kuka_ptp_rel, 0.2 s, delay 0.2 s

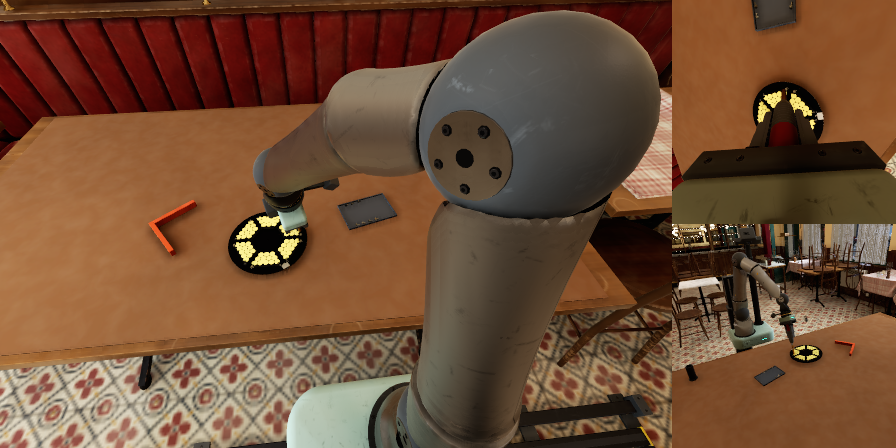R joints -10 10 20 124 -30 30 -50, 463 187 139, 39 0 -92, -89 -24 -38, 30. Torso joints 405. Base. Camera 9 141 652, 63 -7 -77, -12 -99 0

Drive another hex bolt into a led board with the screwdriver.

PTP_REL {A1 -0.17, A2 -0.28, A3 -0.01, A4 -0.14, A5 -0.19, A6 0.45, A7 0.15}
GRIP(0.2)
